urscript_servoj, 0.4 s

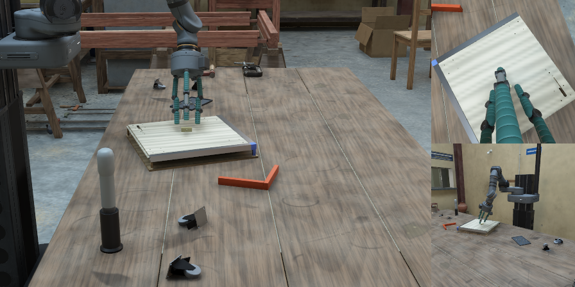R joints 49 -71 57 101 -56 49 106, 514 -125 84, -1 -49 -87, -87 -43 25, 56. Torso joints 799. Base. Camera 588 -1982 649, 1 94 -33, 100 -1 -1
servoj([0.8635, -1.2425, 0.9952, 1.7594, -0.9702, 0.8587, 1.8456])
rq_move(143)
set_torso([0.799])
set_base([0.000, 0.000, 0.0000])

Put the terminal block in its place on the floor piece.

servoj([0.9307, -1.0902, 0.8766, 1.8546, -0.5962, 0.5724, 1.4678])
